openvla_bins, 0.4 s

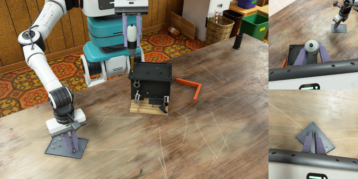R -238 228 967, 1 78 63, -86 32 -39, 12. L -8 -177 971, 2 100 6, -100 2 -2, 37. Base. Camera 798, -1 -78 -63

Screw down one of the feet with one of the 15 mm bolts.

128 129 128 128 128 128 0 128 130 128 128 128 128 53 128 128 128
